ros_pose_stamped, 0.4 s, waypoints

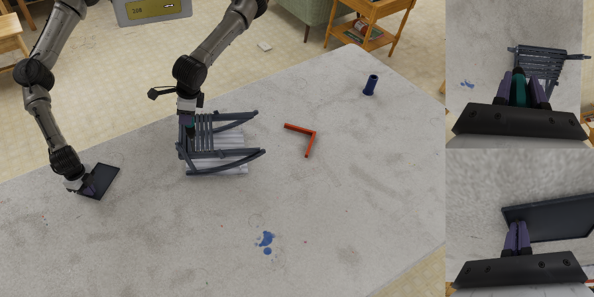R 605 -369 18, 8 12 -99, -84 54 -1, 2. L 621 12 303, -5 -16 -99, -96 27 1, 30. Base. Camera 1390 -57 1064, -62 15 -77, 26 97 -2
right_pose: {position: {x: 0.6050, y: -0.3692, z: 0.0176}, orientation: {x: -0.479, y: 0.875, z: 0.032, w: 0.065}}
right_gripper: {position: 0.0021}
left_pose: {position: {x: 0.6208, y: 0.0121, z: 0.3033}, orientation: {x: 0.604, y: -0.792, z: 0.048, w: 0.071}}
left_gripper: {position: 0.0299}
base: {forward: 0.0000, left: 0.0000, turn_left: 0.000}

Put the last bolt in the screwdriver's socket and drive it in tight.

right_pose: {position: {x: 0.6051, y: -0.3689, z: 0.0167}, orientation: {x: -0.479, y: 0.875, z: 0.032, w: 0.067}}
right_gripper: {position: 0.0044}
left_pose: {position: {x: 0.6208, y: 0.0121, z: 0.3028}, orientation: {x: 0.604, y: -0.792, z: 0.047, w: 0.072}}
left_gripper: {position: 0.0002}
